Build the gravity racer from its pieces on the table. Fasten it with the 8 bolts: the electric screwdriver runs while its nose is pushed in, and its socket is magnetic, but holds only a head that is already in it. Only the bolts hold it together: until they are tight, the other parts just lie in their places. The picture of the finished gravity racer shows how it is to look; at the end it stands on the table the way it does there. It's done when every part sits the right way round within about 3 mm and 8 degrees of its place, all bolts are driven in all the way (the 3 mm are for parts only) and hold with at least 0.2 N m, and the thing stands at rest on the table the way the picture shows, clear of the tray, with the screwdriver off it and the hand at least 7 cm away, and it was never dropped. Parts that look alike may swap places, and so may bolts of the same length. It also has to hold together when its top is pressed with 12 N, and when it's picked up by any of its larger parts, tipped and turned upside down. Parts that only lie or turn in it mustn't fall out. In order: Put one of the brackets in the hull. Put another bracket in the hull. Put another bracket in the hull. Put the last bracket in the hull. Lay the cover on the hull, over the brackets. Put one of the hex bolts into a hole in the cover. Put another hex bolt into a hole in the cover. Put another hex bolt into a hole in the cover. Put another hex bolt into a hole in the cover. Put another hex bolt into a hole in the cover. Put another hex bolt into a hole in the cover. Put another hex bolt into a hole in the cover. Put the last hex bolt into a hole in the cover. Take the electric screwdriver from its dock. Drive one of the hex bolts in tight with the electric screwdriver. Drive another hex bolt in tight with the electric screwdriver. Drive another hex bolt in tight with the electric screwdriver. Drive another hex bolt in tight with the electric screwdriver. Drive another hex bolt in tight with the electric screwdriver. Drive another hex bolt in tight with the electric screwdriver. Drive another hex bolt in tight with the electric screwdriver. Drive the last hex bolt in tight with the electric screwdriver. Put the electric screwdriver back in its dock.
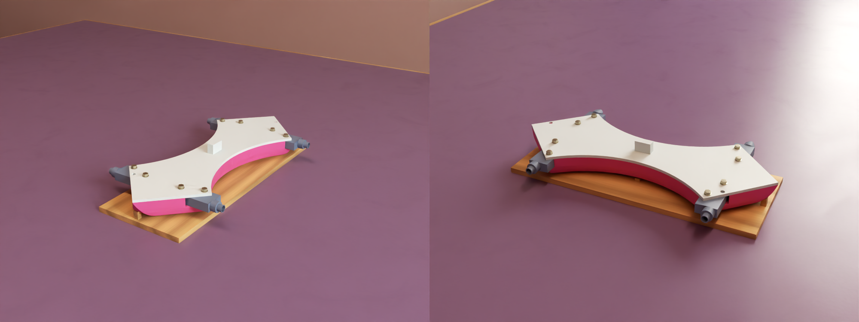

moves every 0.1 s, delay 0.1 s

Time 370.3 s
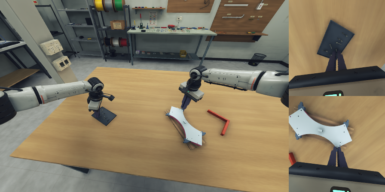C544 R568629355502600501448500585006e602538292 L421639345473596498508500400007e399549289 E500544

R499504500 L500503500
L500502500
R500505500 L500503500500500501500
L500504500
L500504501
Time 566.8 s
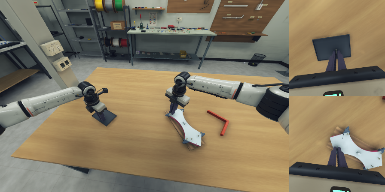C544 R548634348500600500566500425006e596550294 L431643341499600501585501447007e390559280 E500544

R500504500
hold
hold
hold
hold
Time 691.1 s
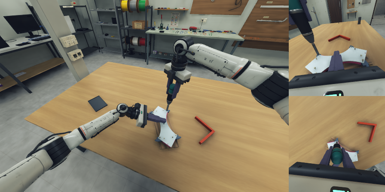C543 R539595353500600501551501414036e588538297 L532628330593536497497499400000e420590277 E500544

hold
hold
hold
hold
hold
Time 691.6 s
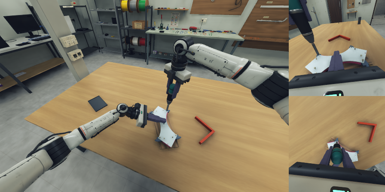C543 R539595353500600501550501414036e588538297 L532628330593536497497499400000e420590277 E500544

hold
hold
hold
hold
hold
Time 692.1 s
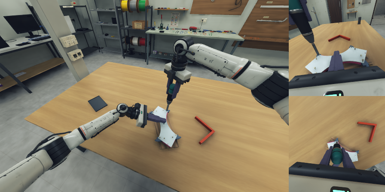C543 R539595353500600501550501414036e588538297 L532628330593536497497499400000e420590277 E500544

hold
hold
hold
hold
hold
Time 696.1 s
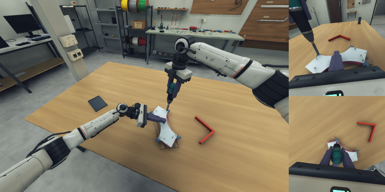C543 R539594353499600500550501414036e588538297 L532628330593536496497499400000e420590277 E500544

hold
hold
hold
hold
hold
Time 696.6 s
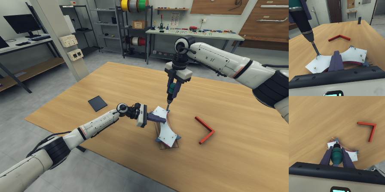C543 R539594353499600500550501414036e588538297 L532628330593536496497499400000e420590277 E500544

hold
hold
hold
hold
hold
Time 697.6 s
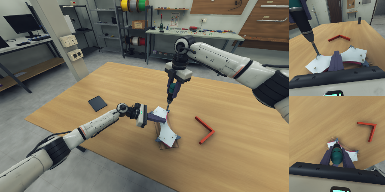C543 R539594353499600500550501414036e588538297 L532628330593536496497499400000e420590277 E500544

hold
hold
hold
hold
hold
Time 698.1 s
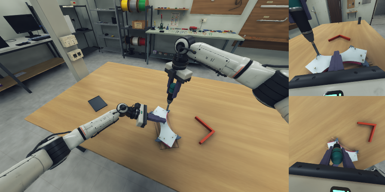C543 R539594353499600500550501414036e588538297 L532628330593536496497499400000e420590277 E500544

hold
hold
hold
hold
hold
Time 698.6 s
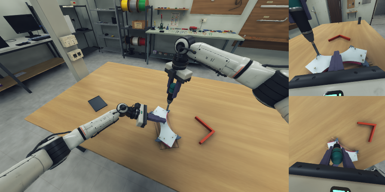C543 R539594353499600500550501414036e588538297 L532628330593536496497499400000e420590277 E500544

hold
hold
hold
hold
hold
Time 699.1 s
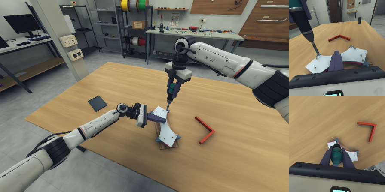C543 R539594353499600500550501414036e588538297 L532628330593536496497499400000e420590277 E500544

hold
hold
hold
hold
hold
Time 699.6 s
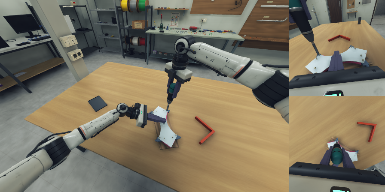C543 R539594353499600500550501414036e588538297 L532628330593536496497499400000e420590277 E500544

hold
hold
hold
hold
hold
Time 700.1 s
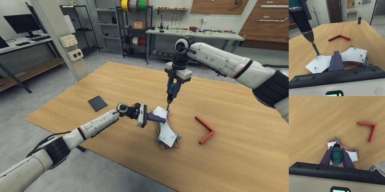C543 R539594353499600500550501414036e588538297 L532628330593536496497499400000e420590277 E500544

hold
hold
hold
hold
hold
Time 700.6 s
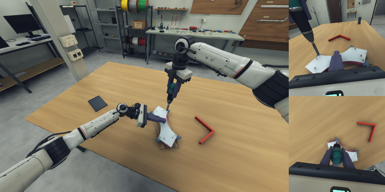C543 R539594353499600500550501414036e588538297 L532628330593536496497499400000e420590277 E500544

hold
hold
hold
hold
hold
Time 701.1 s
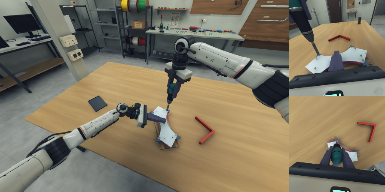C543 R539594353499600500550501414036e588538297 L532628330593536496497499400000e420590277 E500544

hold
hold
hold
hold
hold
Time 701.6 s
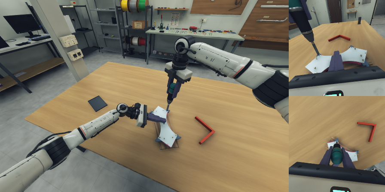C543 R539594353499600500550501414036e588538297 L532628330593536496497499400000e420590277 E500544

hold
hold
hold
hold
hold
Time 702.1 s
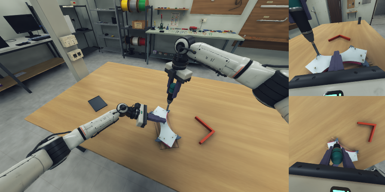C543 R539594353499600500550501414036e588538297 L532628330593536496497499400000e420590277 E500544

hold
hold
hold
hold
hold
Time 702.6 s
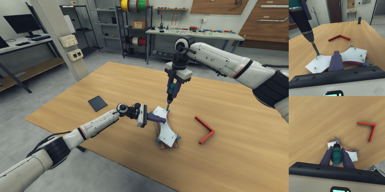C543 R539594353499600500550501414036e588538297 L532628330593536496497499400000e420590277 E500544

hold
hold
hold
hold
hold
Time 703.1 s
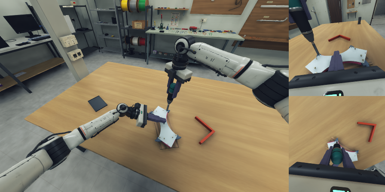C543 R539594353499600500550501414036e588538297 L532628330593536496497499400000e420590277 E500544

hold
hold
hold
hold
hold
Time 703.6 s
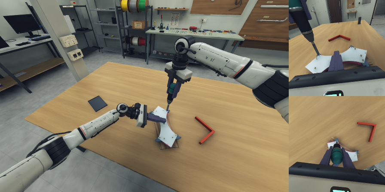C543 R539594353499600500550501414036e588538297 L532628330593536496497499400000e420590277 E500544

hold
hold
hold
hold
hold
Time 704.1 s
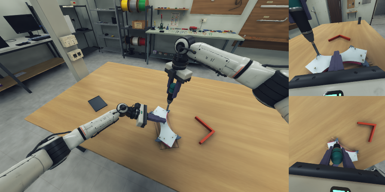C543 R539594353499600500550501414036e588538297 L532628330593536496497499400000e420590277 E500544

hold
hold
hold
hold
hold
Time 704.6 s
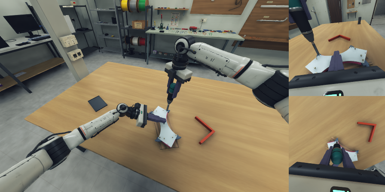C543 R539594353499600500550501414036e588538297 L532628330593536496497499400000e420590277 E500544

hold
hold
hold
hold
hold
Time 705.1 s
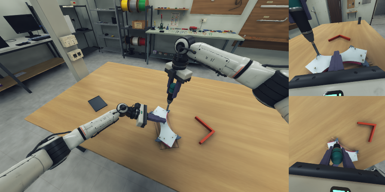C543 R539594353499600500550501414036e588538297 L532628330593536496497499400000e420590277 E500544

hold
hold
hold
hold
hold
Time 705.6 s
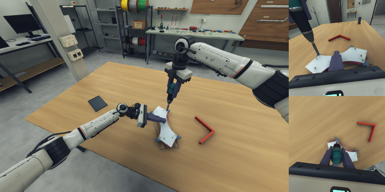C543 R539594353499600500550501414036e588538297 L532628330593536496497499400000e420590277 E500544

hold
hold
hold
hold
hold
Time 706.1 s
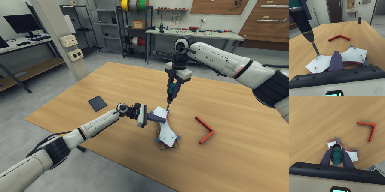C543 R539594353499600500550501414036e588538297 L532628330593536496497499400000e420590277 E500544

hold
hold
hold
hold
hold
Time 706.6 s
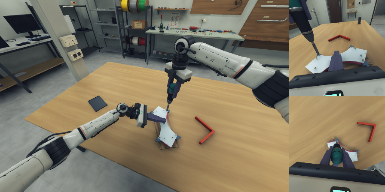C543 R539594353499600500550501414036e588538297 L532628330593536496497499400000e420590277 E500544

hold
hold
hold
hold
hold
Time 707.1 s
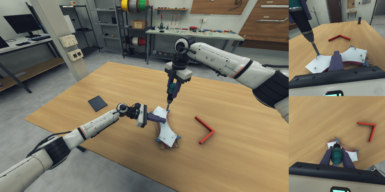C543 R539594353499600500550501414036e588538297 L532628330593536496497499400000e420590277 E500544

hold
hold
hold
hold
hold
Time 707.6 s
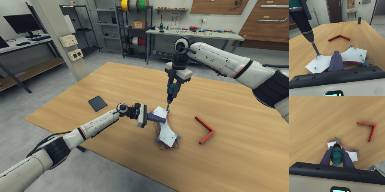C543 R539594353499600500550501414036e588538297 L532628330593536496497499400000e420590277 E500544

hold
hold
hold
hold
hold
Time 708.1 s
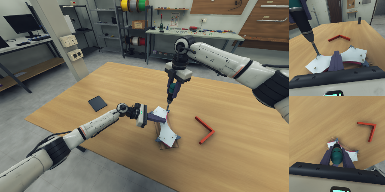C543 R539594353499600500550501414036e588538297 L532628330593536496497499400000e420590277 E500544

hold
hold
hold
hold
hold
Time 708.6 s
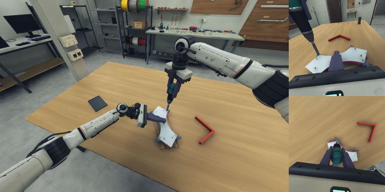C543 R539594353499600500550501414036e588538297 L532628330593536496497499400000e420590277 E500544

hold
hold
hold
hold
hold
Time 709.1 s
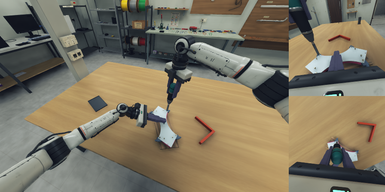C543 R539594353499600500550501414036e588538297 L532628330593536496497499400000e420590277 E500544

hold
hold
hold
hold
hold
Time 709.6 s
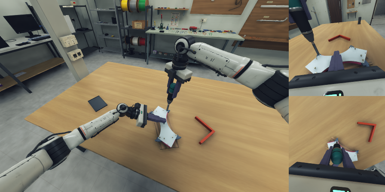C543 R539594353499600500550501414036e588538297 L532628330593536496497499400000e420590277 E500544

hold
hold
hold
hold
hold
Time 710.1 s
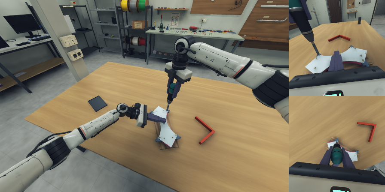C543 R539594353499600500550501414036e588538297 L532628330593536496497499400000e420590277 E500544

hold
hold
hold
hold
hold
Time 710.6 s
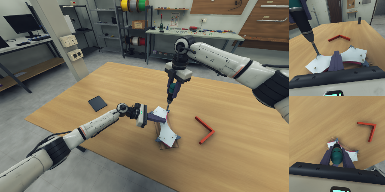C543 R539594353499600500550501414036e588538297 L532628330593536496497499400000e420590277 E500544

hold
hold
hold
hold
hold
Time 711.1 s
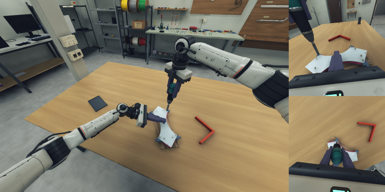C543 R539594353499600500550501414036e588538297 L532628330593536496497499400000e420590277 E500544

hold
hold
hold
hold
hold
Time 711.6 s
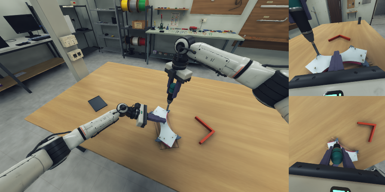C543 R539594353499600500550501414036e588538297 L532628330593536496497499400000e420590277 E500544

hold
hold
hold
hold
hold
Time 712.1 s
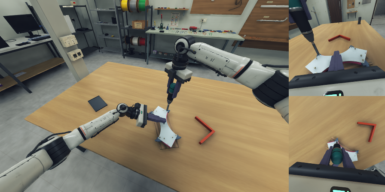C543 R539594353499600500550501414036e588538297 L532628330593536496497499400000e420590277 E500544

hold
hold
hold
hold
hold
